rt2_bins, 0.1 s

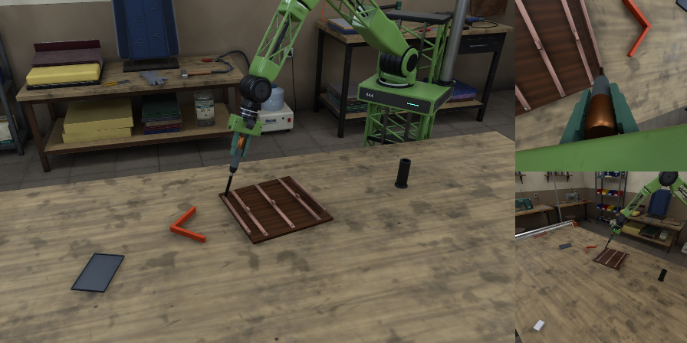R 1004 -188 165, 40 -3 -91, 80 -47 37, 30. Base. Camera 2019 680 874, -69 -53 -50, -60 80 -1

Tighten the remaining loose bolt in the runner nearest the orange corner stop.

0 128 128 133 127 127 128 207 128 128 128
